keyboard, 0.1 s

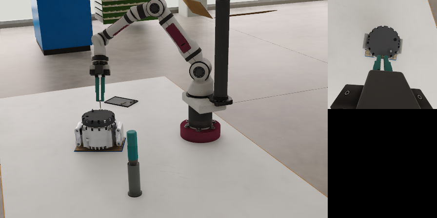R -276 623 1734, -1 90 -43, -100 -2 -1, 8. Camera 1561, -1 36 93, 100 2 0

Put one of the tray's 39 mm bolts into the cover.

> a1 f1 s1 x8
